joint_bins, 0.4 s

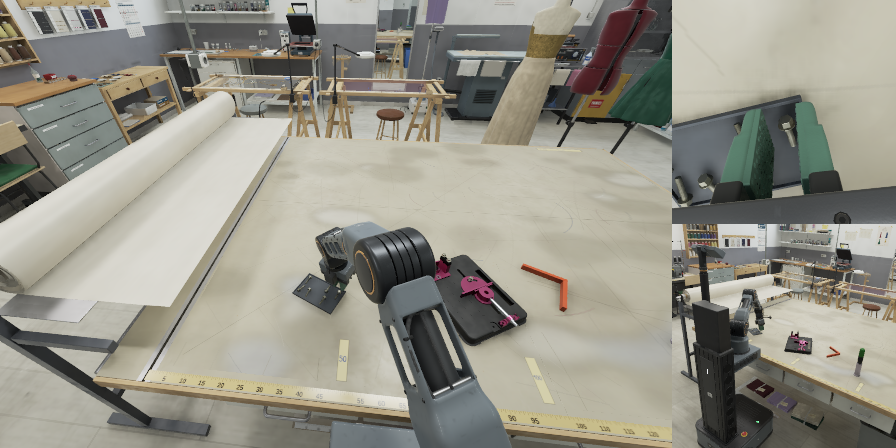R joints -26 51 82 -12 47 -117, 559 207 809, 8 -13 -99, -48 -87 8, 19. Torso joints 465. Base. Camera 25 174 1502, 76 7 -64, 9 -100 0

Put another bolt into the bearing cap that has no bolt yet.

128 135 128 128 121 115 53 128 128 128 128
